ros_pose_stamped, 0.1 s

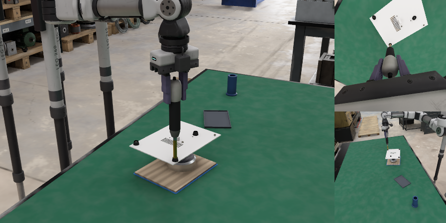R 708 -362 279, 0 0 -100, 50 86 0, 35. Base. Camera 1153 -1236 670, -43 81 -40, 88 47 -1
pose: {position: {x: 0.7084, y: -0.3621, z: 0.2791}, orientation: {x: 0.260, y: 0.966, z: -0.001, w: 0.003}}
gripper: {position: 0.0345}
base: {forward: 0.0000, left: 0.0000, turn_left: 0.000}

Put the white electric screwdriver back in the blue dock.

pose: {position: {x: 0.7084, y: -0.3621, z: 0.2761}, orientation: {x: 0.260, y: 0.966, z: -0.001, w: 0.001}}
gripper: {position: 0.0248}
